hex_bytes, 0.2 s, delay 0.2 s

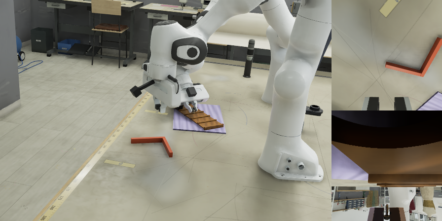R 162 645 1647, 38 63 -68, 87 0 49, 6. L 15 500 1275, 0 100 0, -49 0 87, 17. Camera 701, 3 37 93, 100 -7 0

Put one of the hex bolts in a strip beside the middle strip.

81D7FB819800800800FFF800801800800800800CB1
